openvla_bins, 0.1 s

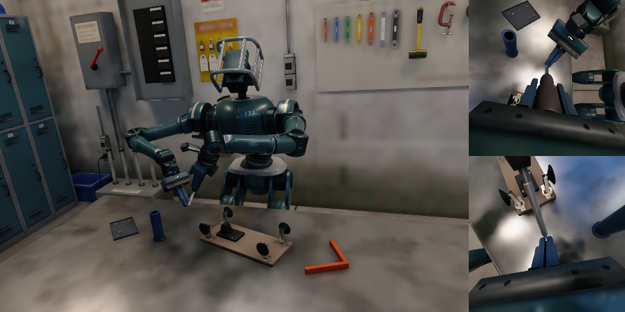R -191 187 1352, 46 87 -19, -77 28 -58, 2. L -132 91 1233, -32 64 69, 48 -52 71, 36. Base. Camera 677, -10 -94 -32

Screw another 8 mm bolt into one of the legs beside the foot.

128 128 128 128 128 128 0 128 128 128 135 112 110 0 128 128 128
